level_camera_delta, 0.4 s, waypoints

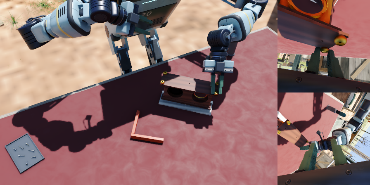R 35 618 883, 77 56 30, 19 -65 73, 32. L 313 823 748, -4 71 -71, 100 -1 -6, 17. Base. Camera 1727, 0 74 67, 100 0 0

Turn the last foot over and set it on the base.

R500500500500500500500 L500500500501500502515 B500500500
